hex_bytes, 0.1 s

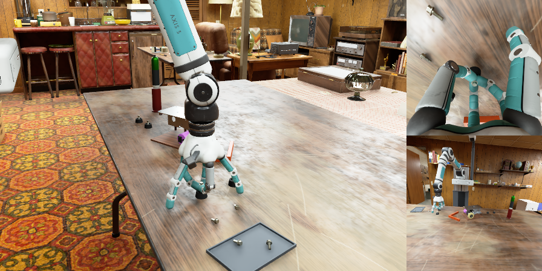R -3 421 756, 0 100 0, -39 0 92, 0, tips 0 -6 132, 89 -29 145, 5 7 132, -6 7 133, -89 -29 145. Base. Camera 437, 0 35 94, 100 0 0

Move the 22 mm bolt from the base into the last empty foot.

805804805800800800FFF8007F380080080080080080080080D80180D800800800800800800
